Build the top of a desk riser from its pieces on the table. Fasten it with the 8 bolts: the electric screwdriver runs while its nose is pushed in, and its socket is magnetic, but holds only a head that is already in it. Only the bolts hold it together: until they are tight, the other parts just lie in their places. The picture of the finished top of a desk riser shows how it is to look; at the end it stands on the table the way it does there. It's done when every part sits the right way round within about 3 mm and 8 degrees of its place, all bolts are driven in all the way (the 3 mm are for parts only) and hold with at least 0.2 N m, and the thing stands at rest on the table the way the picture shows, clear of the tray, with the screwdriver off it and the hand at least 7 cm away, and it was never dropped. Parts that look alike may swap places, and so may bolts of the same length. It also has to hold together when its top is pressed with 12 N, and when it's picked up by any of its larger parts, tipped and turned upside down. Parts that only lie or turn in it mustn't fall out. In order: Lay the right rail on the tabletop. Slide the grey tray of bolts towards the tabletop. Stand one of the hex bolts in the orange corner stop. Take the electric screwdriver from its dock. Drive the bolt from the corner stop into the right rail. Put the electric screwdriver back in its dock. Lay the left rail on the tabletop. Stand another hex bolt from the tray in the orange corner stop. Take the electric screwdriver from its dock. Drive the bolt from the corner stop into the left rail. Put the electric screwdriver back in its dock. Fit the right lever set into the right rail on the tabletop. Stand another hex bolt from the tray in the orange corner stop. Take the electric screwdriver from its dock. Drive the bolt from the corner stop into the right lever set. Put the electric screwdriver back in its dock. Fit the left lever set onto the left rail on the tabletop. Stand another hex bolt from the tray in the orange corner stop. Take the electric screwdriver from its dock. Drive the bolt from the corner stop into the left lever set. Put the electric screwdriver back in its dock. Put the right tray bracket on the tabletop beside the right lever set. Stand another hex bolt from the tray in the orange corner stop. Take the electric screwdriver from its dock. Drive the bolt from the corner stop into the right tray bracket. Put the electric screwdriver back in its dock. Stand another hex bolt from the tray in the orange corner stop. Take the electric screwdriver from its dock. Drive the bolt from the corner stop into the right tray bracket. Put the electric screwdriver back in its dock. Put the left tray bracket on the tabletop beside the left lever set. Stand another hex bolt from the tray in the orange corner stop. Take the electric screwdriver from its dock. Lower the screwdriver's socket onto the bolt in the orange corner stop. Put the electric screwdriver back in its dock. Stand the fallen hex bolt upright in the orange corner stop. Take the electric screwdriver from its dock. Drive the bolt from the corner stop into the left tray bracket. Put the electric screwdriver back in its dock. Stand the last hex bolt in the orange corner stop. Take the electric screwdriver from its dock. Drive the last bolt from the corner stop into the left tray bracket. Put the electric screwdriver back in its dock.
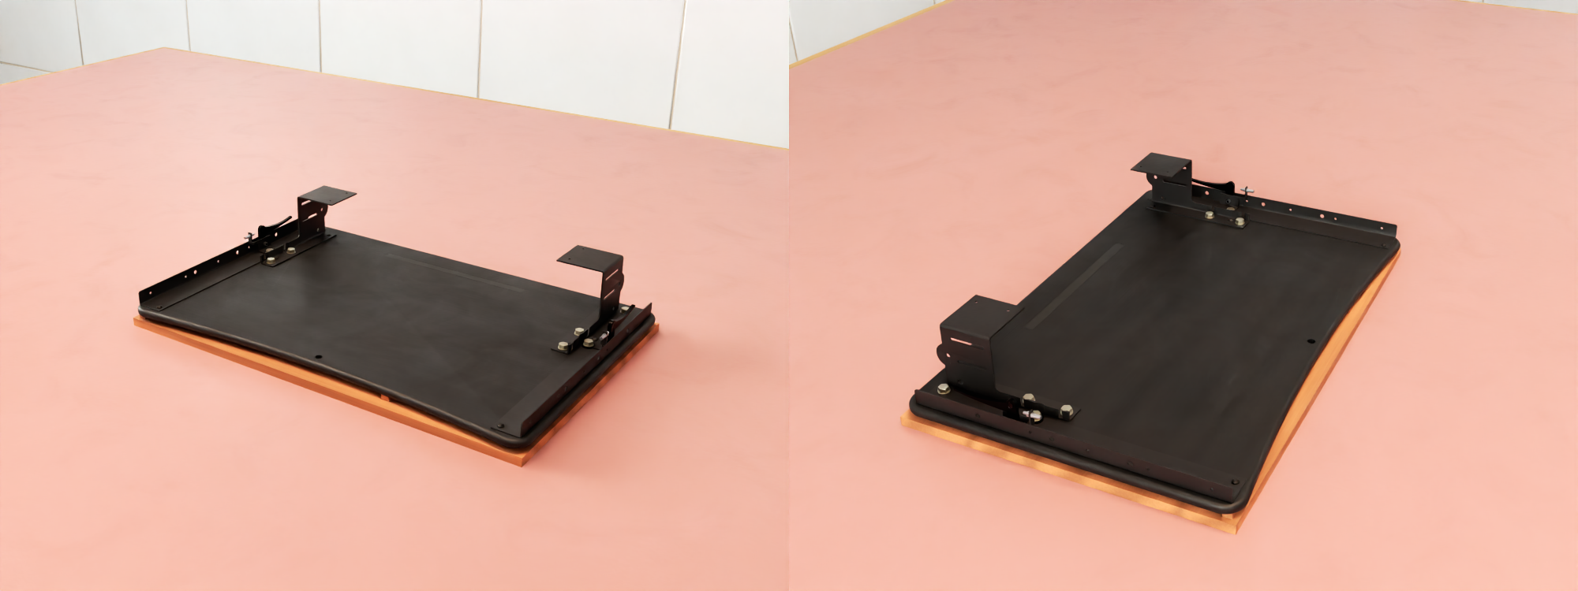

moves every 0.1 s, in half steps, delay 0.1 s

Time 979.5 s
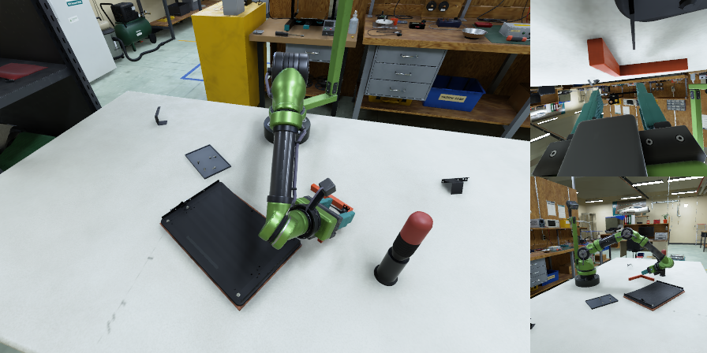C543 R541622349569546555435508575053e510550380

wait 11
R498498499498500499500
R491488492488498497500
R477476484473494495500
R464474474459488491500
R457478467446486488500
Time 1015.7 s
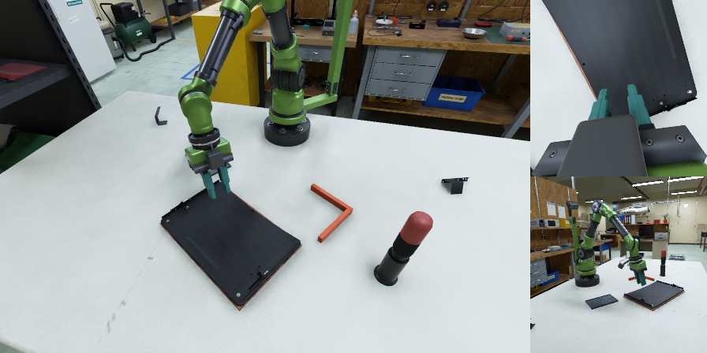C543 R465617363509597478414497449029e499512420

R460512593514514504500
R460516593516516505500
R461518591516516505500
R463518588514516504500e500502496
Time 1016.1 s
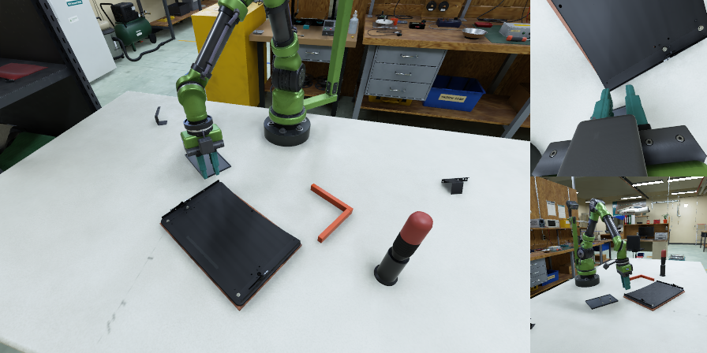C543 R457620383504599488409498459023e500510424

R464520583514514504500
R467522574514512504500
R470524564511512502500e487510483
R479526546509508501500
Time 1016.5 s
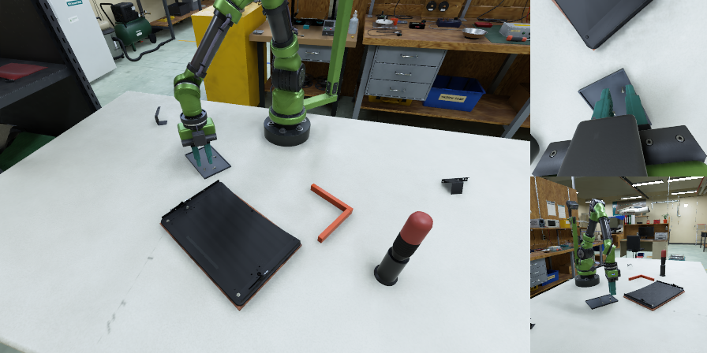C543 R449625401500600497405499468023e498511423

R490528524
R495526509502502501500
R499514502
hold
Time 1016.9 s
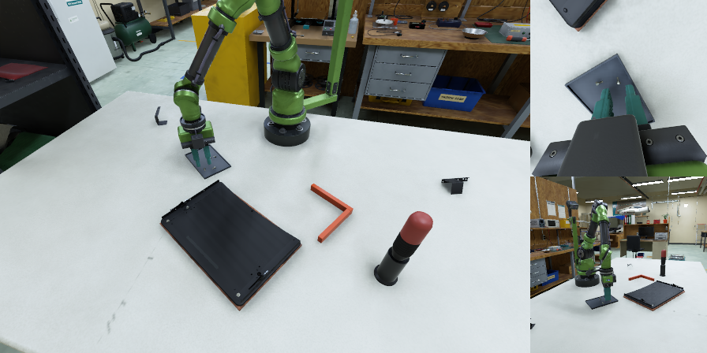C543 R447630405500600500404500471023e495513419

hold
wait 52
R500504500500500500488
R498510499500498500500
R498514499500496500500
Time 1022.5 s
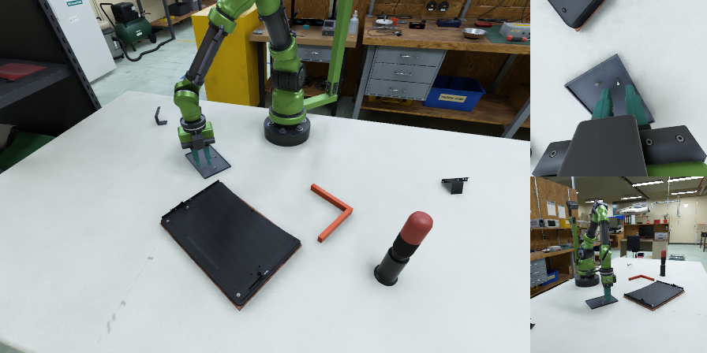C543 R447631405500600500404500471023e495514419

R499514497
R499512497
R498510499
hold
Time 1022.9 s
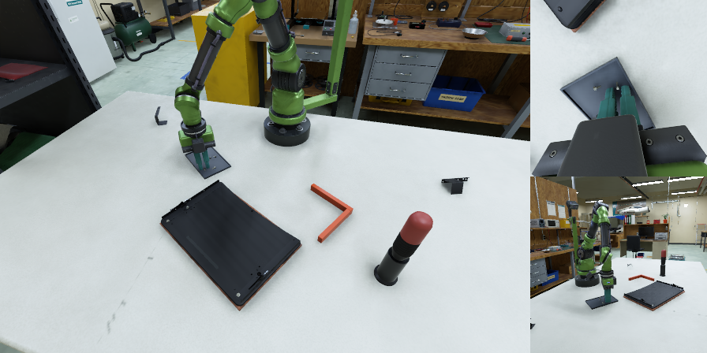C543 R446634405500600500405500470011e493515417

hold
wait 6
R500498500
hold
R499500502
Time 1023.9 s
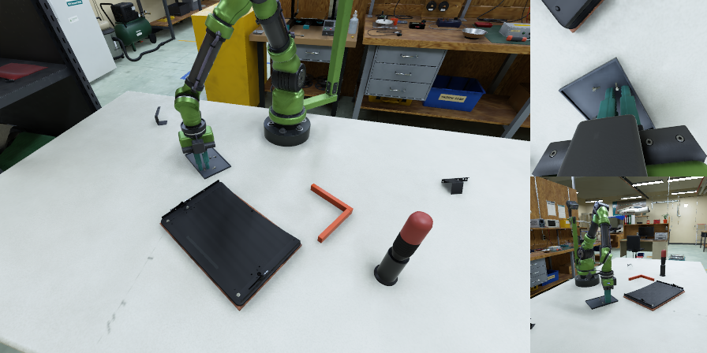C543 R446634405500600500405500470011e493515417

hold
R501502503500500500497
hold
R500500500500500500508
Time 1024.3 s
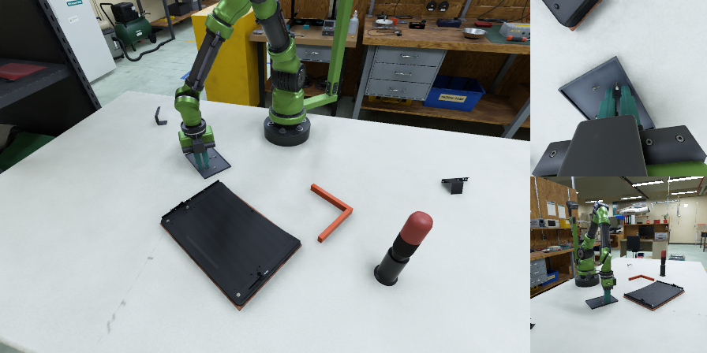C543 R446634405500600500405500470011e492515417

hold
R500500500500500500497
hold
R498500499500500500497
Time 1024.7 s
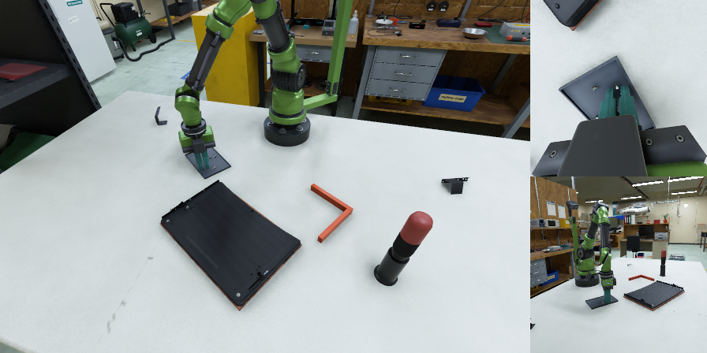C543 R446634405500600500405500470009e492515417

hold
hold
hold
hold
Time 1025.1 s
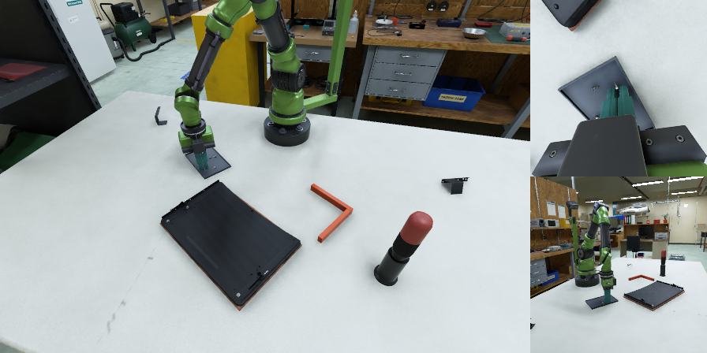C543 R446634405500600500405500470006e492515417

R500490500500500500508
R500480500
R500484500
hold
hold
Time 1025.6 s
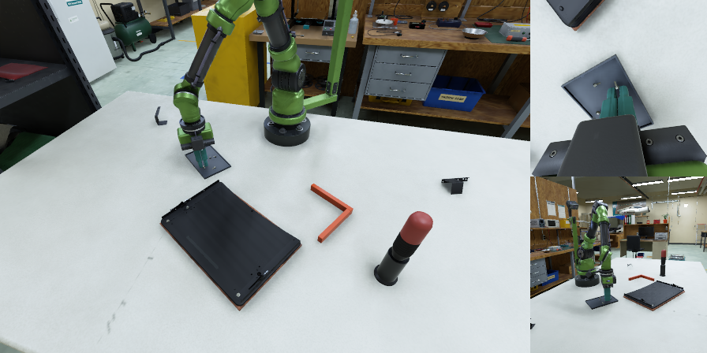C543 R446631405500600500405500470006e494514419

hold
Re482492529
hold
R500498500
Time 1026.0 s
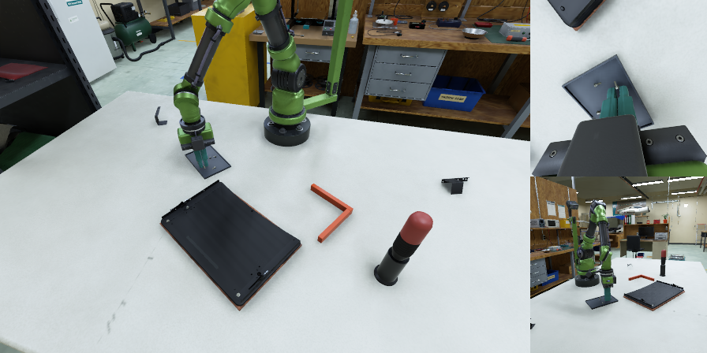C543 R446631405500600500405500470006e492513421

hold
R500500500
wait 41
R508488495499504497500
R521474489497510493500e523490505
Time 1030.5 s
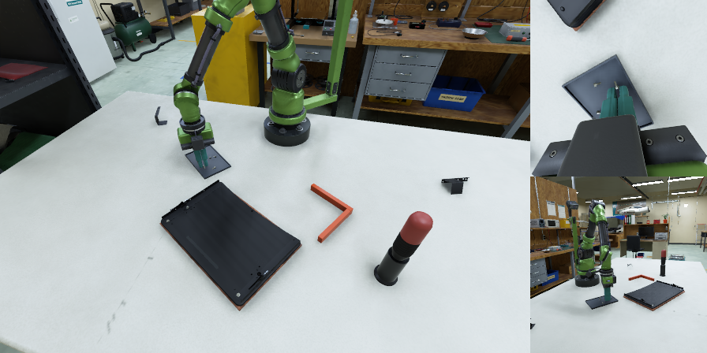C543 R446631405500600500405500470006e492513422

R542470474493522484500e533490499
R566472453488534474500e531492495
R579472443488542467500
R585474441490546463500
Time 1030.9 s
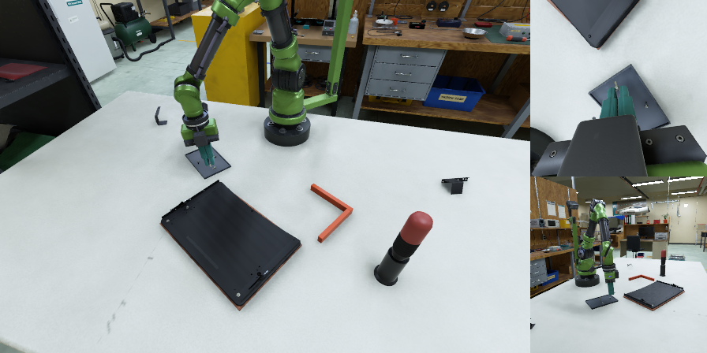C543 R455625399511599494402510485006e498511422

R587478441495546462500
R590480440499544460500
R590484445505540456500
R589486449514538454500
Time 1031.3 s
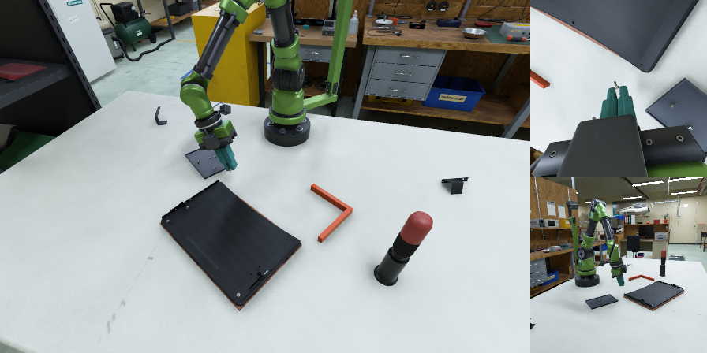C543 R474620386534592482409537518006e501510423

R587486450521534454500
R587488450527530456500
R586492454533526457500
R583496459538524457500
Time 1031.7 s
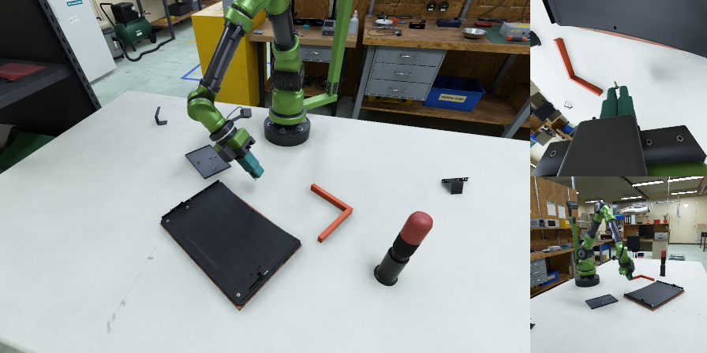C543 R494617375559579483435559547006e502513416

R581498463540520461500
R579500466545516464500
R577502465549512469500e517544440
R577504462553510471500
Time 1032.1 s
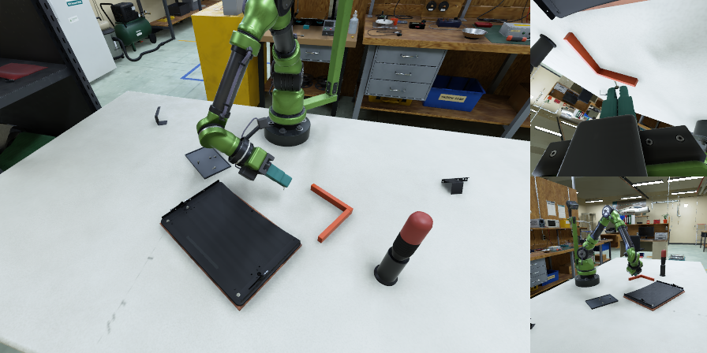C543 R512616367578562495461554574006e502521404

R577504462553508474500
R576506467553506474500
R572506471551504477500
R563506473547504480500
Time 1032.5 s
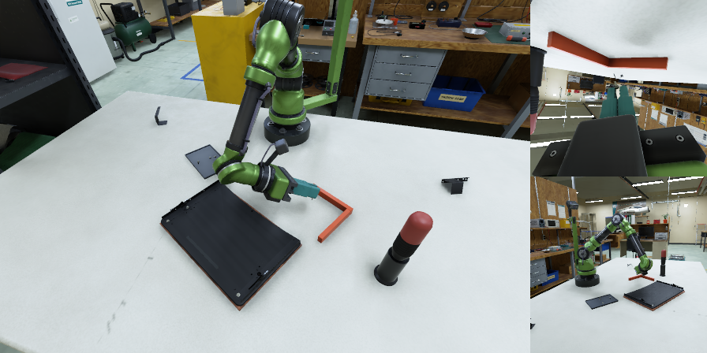C543 R530617359590543513475525593006e507532391

R547510480537502485500
R528516489521502492500
R512514496509502496500
R504506498
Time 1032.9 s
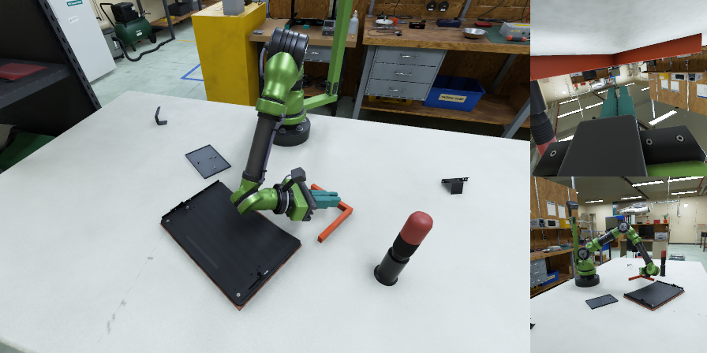C543 R540620354594528521478501597006e509542384

hold
hold
hold
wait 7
R506502501
